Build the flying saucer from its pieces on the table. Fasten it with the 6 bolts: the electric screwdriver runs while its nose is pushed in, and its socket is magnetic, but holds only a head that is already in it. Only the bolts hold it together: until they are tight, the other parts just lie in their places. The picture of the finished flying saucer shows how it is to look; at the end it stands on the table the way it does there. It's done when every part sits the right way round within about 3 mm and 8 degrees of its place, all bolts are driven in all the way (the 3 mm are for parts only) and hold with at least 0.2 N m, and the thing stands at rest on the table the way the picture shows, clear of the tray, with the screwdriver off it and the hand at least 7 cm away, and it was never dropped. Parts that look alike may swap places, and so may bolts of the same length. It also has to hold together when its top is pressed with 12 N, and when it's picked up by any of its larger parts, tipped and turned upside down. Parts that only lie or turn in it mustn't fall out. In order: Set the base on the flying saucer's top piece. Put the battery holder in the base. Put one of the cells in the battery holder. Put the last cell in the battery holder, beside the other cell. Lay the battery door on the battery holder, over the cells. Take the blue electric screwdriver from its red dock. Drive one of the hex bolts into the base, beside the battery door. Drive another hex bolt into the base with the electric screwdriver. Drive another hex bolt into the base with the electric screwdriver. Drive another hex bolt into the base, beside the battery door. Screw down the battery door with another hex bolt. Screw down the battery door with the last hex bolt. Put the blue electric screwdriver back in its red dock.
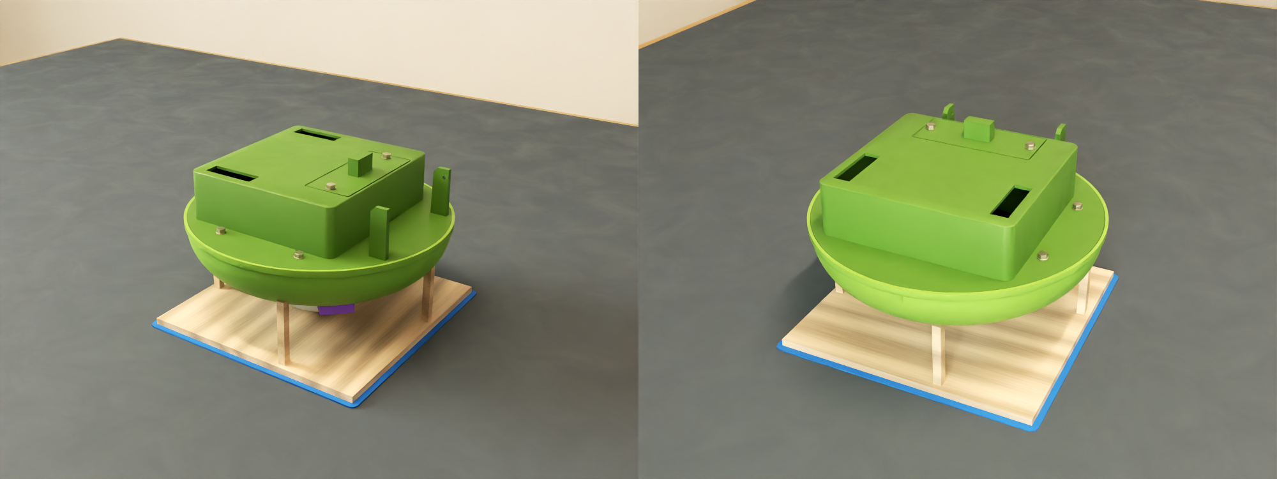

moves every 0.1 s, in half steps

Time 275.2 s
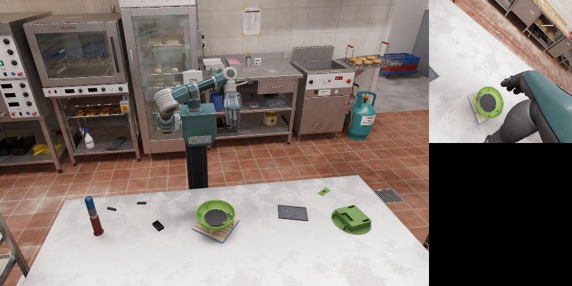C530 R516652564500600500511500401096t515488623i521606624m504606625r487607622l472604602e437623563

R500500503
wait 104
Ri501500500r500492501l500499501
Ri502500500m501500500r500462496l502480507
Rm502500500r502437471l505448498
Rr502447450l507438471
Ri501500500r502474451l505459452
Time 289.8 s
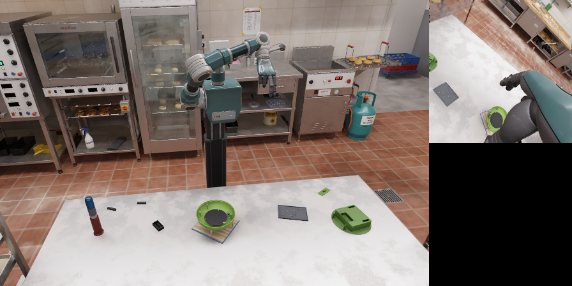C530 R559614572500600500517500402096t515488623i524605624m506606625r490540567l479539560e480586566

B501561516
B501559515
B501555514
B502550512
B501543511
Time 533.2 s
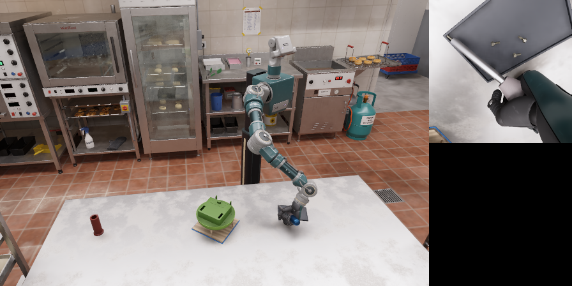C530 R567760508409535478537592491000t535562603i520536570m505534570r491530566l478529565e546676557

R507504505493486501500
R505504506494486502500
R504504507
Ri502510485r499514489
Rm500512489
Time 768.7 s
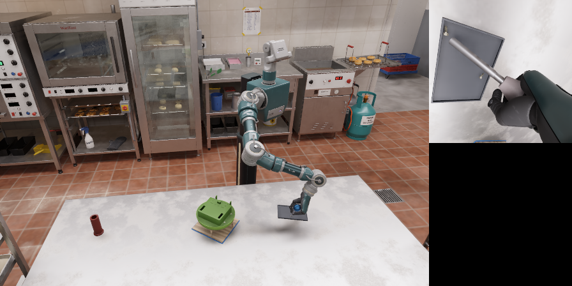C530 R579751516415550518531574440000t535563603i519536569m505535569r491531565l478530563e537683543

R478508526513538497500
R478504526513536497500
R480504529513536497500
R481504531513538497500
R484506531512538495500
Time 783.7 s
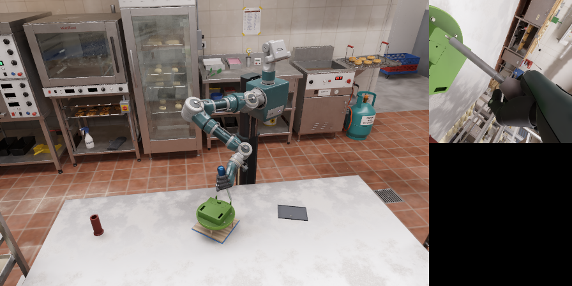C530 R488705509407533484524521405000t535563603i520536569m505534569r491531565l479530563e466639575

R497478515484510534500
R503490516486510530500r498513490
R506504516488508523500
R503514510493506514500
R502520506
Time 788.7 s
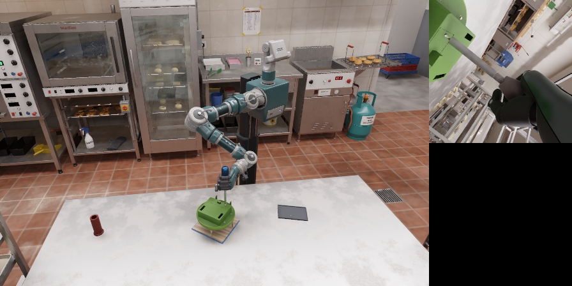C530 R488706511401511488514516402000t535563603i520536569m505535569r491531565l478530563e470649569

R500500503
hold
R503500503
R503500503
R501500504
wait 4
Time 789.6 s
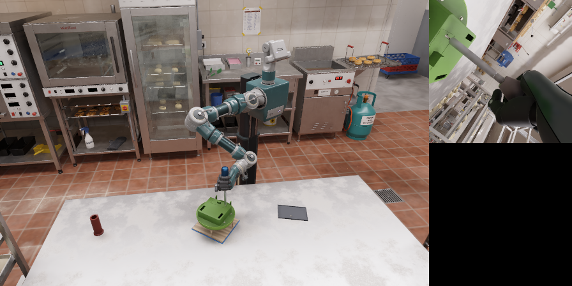C530 R488707511401512488514515402000t535563603i520536569m505535569r491531565l478530563e470649568

Rr498513489
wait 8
R501498502
R501496502
R498496501
R498498501
R500498500
Rr499513489
R503498500
R505500503m500512491
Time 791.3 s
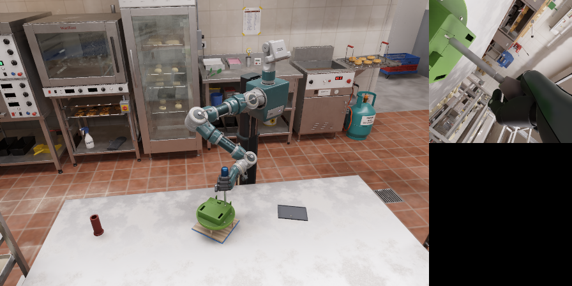C530 R488707511401512487514516402000t535563603i520536569m505535569r491531565l478530563e470649568

R504500505
R501500507
R498500507
R497500505
R497500503
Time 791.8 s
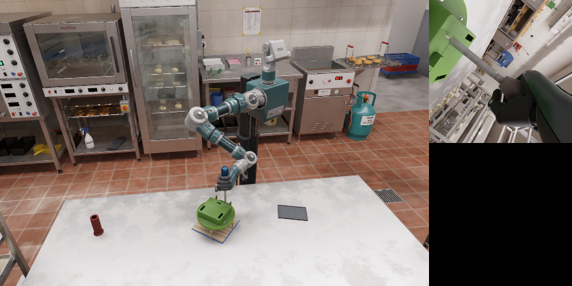C530 R488707511402512488514515402000t535563603i520536569m506535569r491531565l478530563e470649569

R497500500l501510484
R499500498m500512490
R502500499
R504500502
R505500503
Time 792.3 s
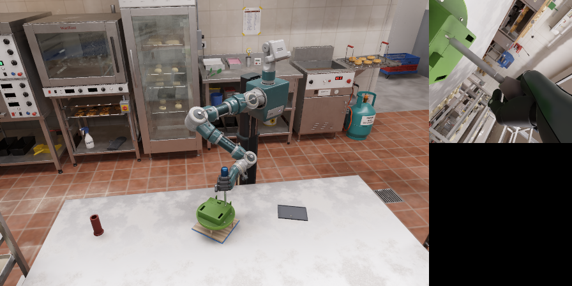C530 R488707511402513487514516402000t535563603i520536569m506535569r491531565l479530563e470649569

R502500506
R501500507
R499500506
R498500504
R497500503l500509485
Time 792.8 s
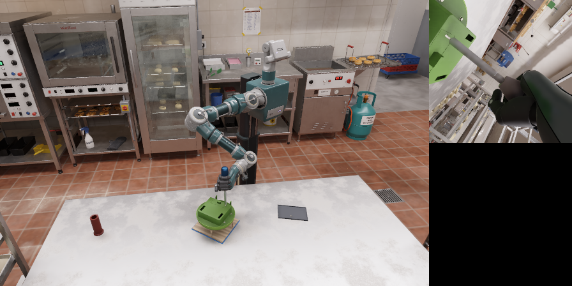C530 R488707512402512488514515402000t535563603i520536569m506535569r491531565l479530563e470649569

R497500500
R500500497r498513490
R502500499
R503500503m499512491
hold
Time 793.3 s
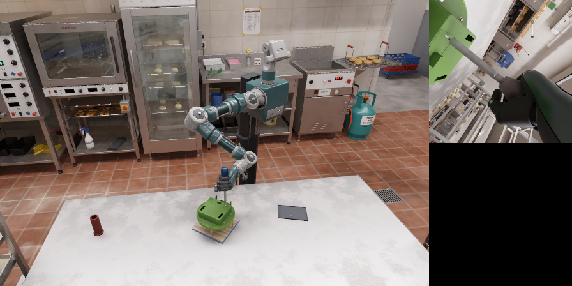C530 R488707511402513487514516402000t535563603i520536569m505535569r491531565l479530563e470649569

hold
hold
Rm500512490r498513489
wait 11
R503498503r499513489
R503496503
hold
R500496503l500510486
R497498503
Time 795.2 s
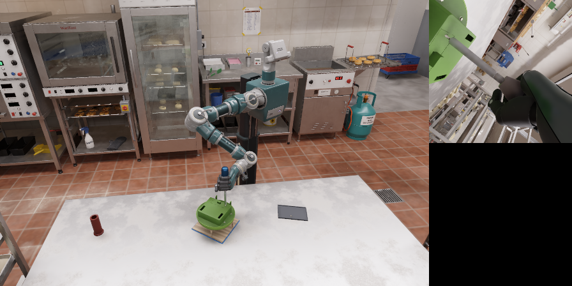C530 R488707511401512488514516402000t535563603i520536569m505535569r491531565l479530563e470649569

R498498501
R502498499
hold
R504498502r498513490
R504498507
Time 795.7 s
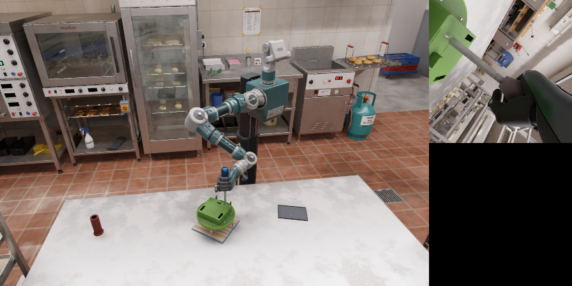C530 R488707511401511488514516402000t535563603i520536569m505535569r491531565l478530563e470650568

R503498510
R499498508i501509486
R497498505
R497498503
R497498500r499513489
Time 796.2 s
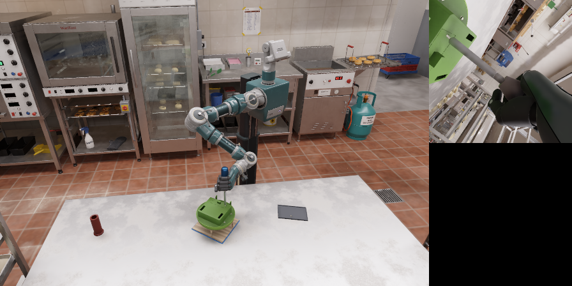C530 R488707511401511488514515402000t535563603i520536569m505535569r491531565l478530563e470649568

R499498498
R502498499l500509485
R504498502
R507498505
hold
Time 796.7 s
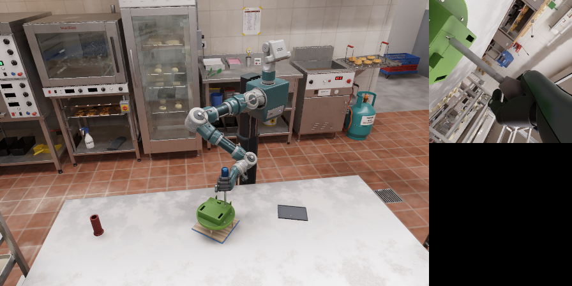C530 R488708511401511488514516402000t535563603i520536569m505535569r491531565l478530563e470650568

R504496507
R501498507
R498498507r498513489
R495498504
R496498501
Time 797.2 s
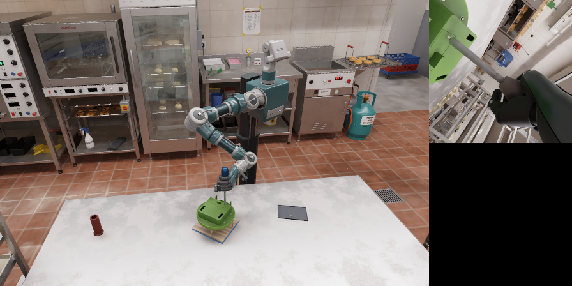C530 R487708511401511488514515402000t535563603i520536569m505535569r491531565l478530563e470650568

R499498498
R502498499
R503498500
R503500503
R502498506
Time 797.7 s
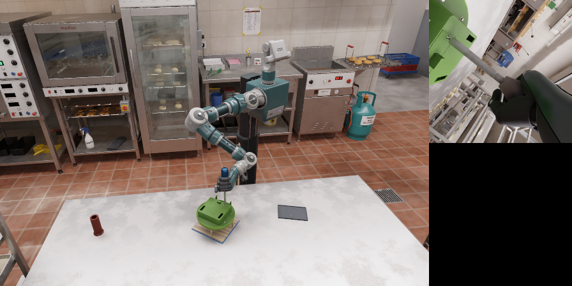C530 R488708511401511488514516402000t535563603i520536569m505535569r491531565l478530563e470650568

hold
hold
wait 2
R500500503
R501504502
R501508502
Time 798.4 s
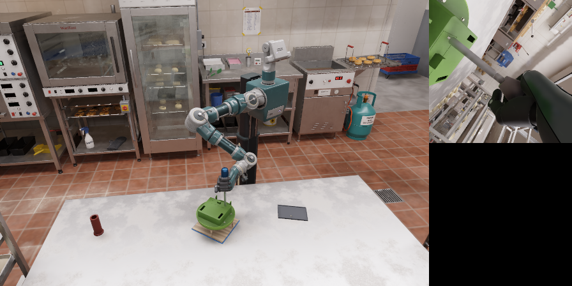C530 R488708511401511488514515402000t535563603i520536569m505535569r491531565l478530563e470650568

R500508503
R500510503
hold
hold
hold
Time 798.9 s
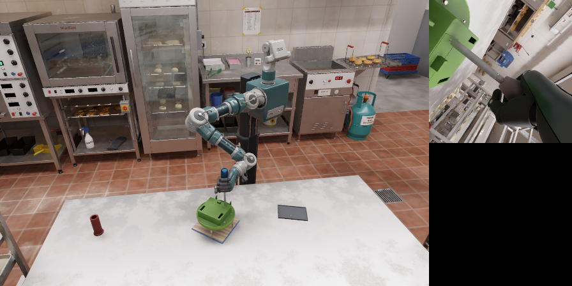C530 R487709511402513488514515402000t535563603i520536569m505535569r491531565l478530563e470650568

hold
R500506503
hold
hold
hold
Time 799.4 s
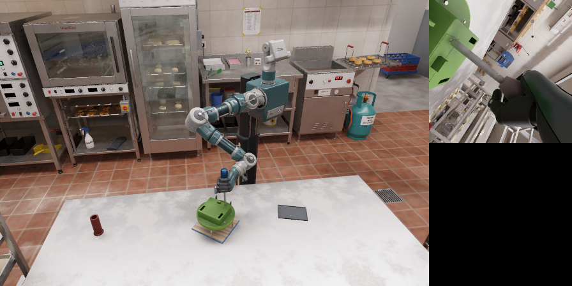C530 R487709511402513487514515402000t535563603i520536569m505535569r491531565l478530563e470650568

Rr499513489
R503506503
hold
hold
hold
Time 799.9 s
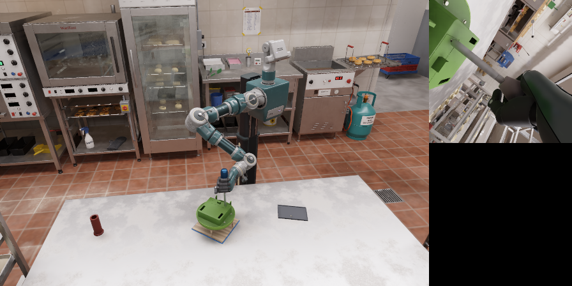C530 R487710511402513487514515402000t535563603i520536569m505535569r491531565l478530563e470650568

hold
R501506502
hold
R501506504
hold
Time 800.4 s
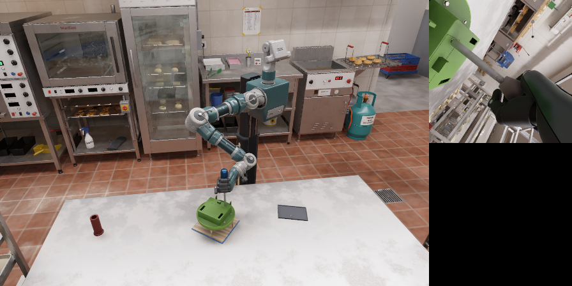C530 R487710511402513487515515402000t535563603i520536569m505535569r491531565l478530563e470650568

hold
R503506503
hold
Rr498513489
R501506502l501509484
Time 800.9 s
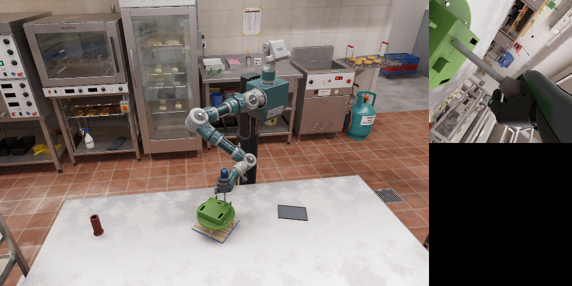C530 R487710511402513487514515402000t535563603i520536569m505535569r491531565l478530563e471650568

hold
hold
hold
hold
hold
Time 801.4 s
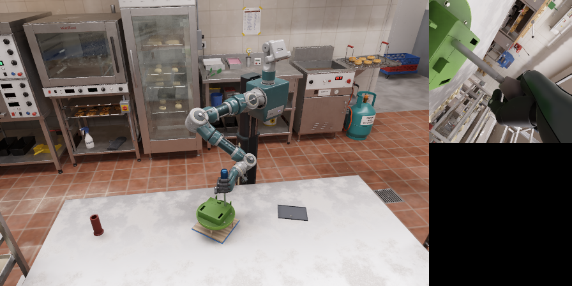C530 R487710511402513487515515402000t535563603i520536569m505535569r491531565l479530563e471650568

hold
R501506504
Rl500510485
hold
hold
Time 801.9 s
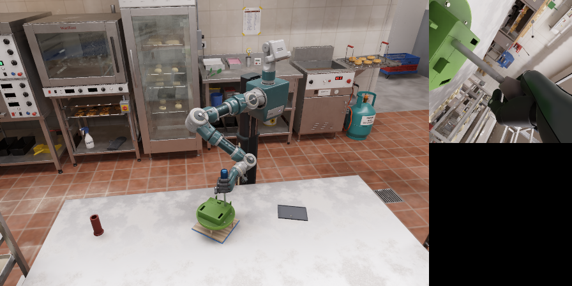C530 R487710511402513487515515402000t535563603i520536569m505535569r491531565l479530563e471650568

R501506502
hold
hold
R501506504
hold
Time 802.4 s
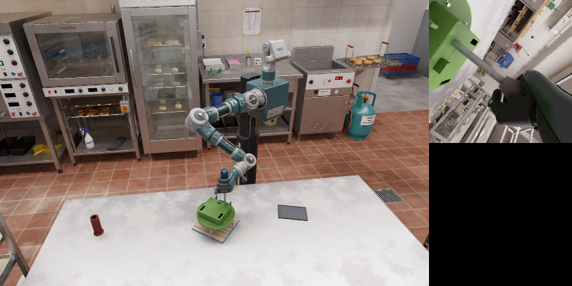C530 R487710511402513487515515402000t535563603i520536569m505535569r491531565l479530563e471650568

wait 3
R501508502
Rm500512490
hold
Rr499513489
hold
hold
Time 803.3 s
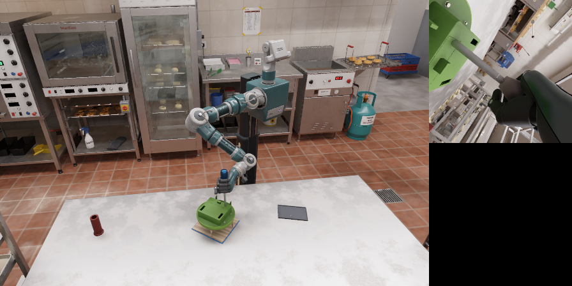C530 R487711511402513487515515402000t535563603i520536569m506535569r491531565l479530563e471650568

hold
R503506503
R503502503
R505496503
R505492503
R505490503
R505490503
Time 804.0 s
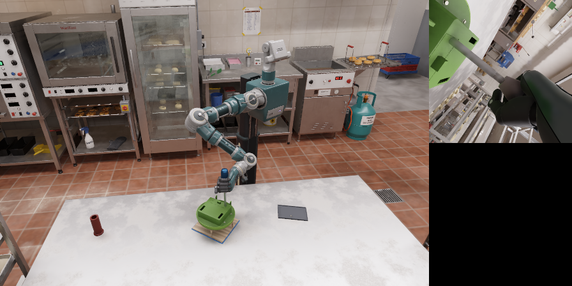C530 R488709511402512488514516402000t535563603i520536569m506535569r491531565l479530563e470650568

R504486502
R506480501l500509485
R506480501
R504488499
hold
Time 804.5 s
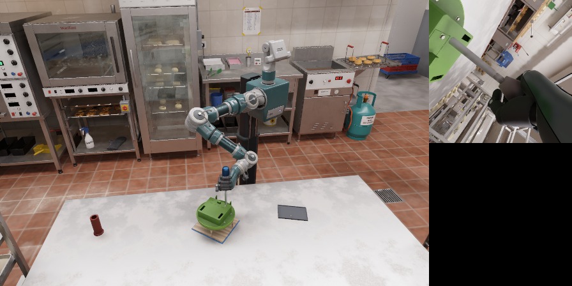C530 R489706510401511487514516402000t535563603i520536569m506535569r491531565l478530563e470650568

hold
hold
R501496504
hold
Rr498513490
hold
hold
hold
hold
hold
hold
hold
hold
Rr499513489
hold
hold
Rr498513489
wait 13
Rm499512490
hold
hold
R500494503
R500484503
R501476502
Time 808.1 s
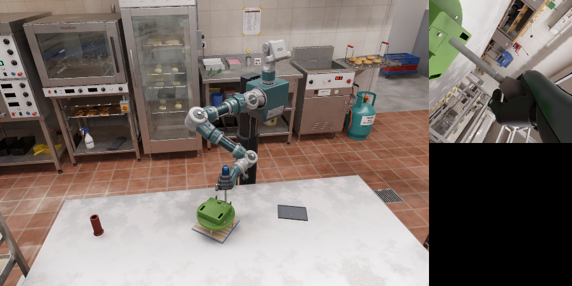C530 R488704510401511487514516402000t535563603i520536569m505535569r491531565l478530563e470649569

R501474502i500509485m500512490
R500480503l500509484
hold
hold
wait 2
B500501500
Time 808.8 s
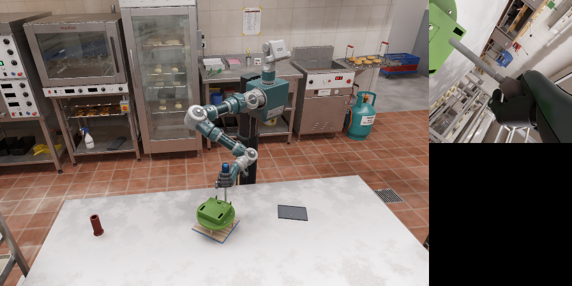C530 R488701510401511488514516402000t535563603i519536569m505534569r491531565l478530563e469647569

Rl501510485 B503506500
B508515500
B515525500
Ri501509486 B521536500
B526545500
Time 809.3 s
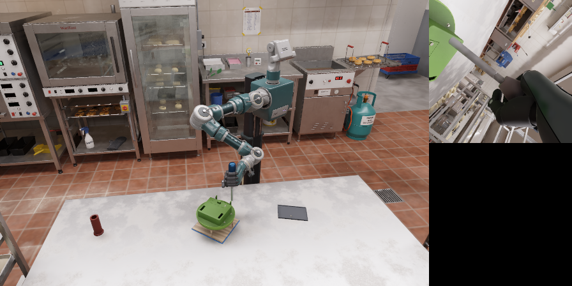C530 R498701512401512487514516402000t535563603i520536569m505535569r491531565l479530563e480647571

B529552500
B532556500
B533558500
B534558500
B533557500
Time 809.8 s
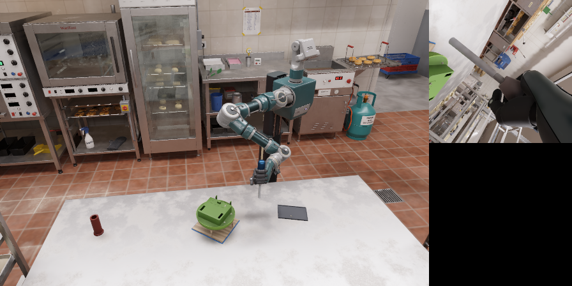C530 R532701515401511488514516402000t535563603i520536569m505535569r491531565l479530563e513647575

R500498503l500509485 B531554500
B527548500
B523540500
B518531500
B512521500
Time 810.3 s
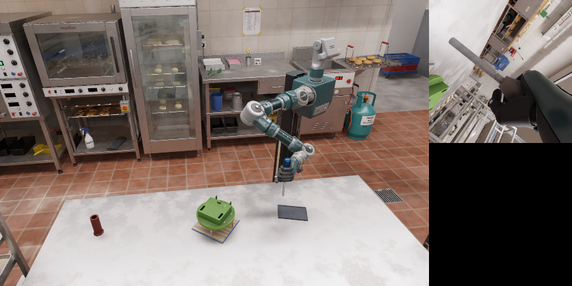C530 R559701518401511488514516402000t535563603i520536569m505535569r491531565l479530563e540647578

B506510500
hold
hold
Rr499513490
hold
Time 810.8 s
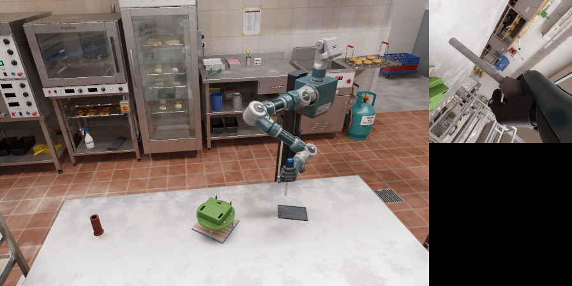C530 R561702519401511488514516402000t535563603i520536569m505535569r491531565l479530563e543647578

Rm500512491
hold
hold
hold
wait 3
Rr498513489
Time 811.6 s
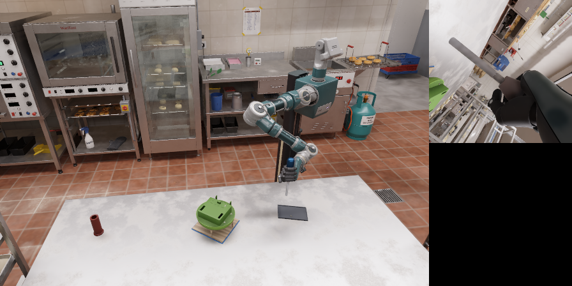C530 R562701519401511488514516402000t535563603i520536569m506535569r491531565l479530563e543647578

R511502504499494498500
R524512504499486498500
R535534502500482500500
R540558498500480500500
R534578500499482498500
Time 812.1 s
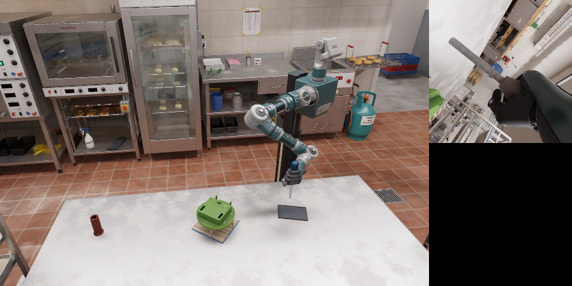C530 R568708518403511476525515404000t535563603i520536569m506535569r491531565l479530563e545652576

R524588504500486497500
R517590504500492497500l500510486
R513584503499494498500m500512490
R508568501
R504546502502496499500
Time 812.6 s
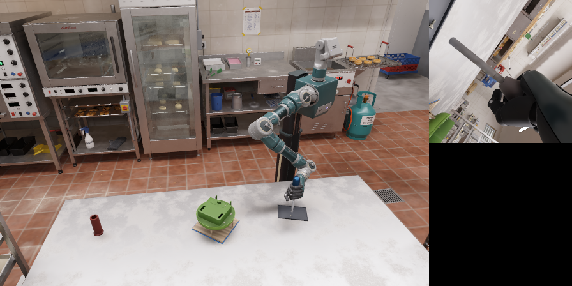C530 R573731517406511469532515407000t535563603i520536569m506535569r491531565l479530563e550666572

R503524503
Rm499512490
hold
R500496503
hold
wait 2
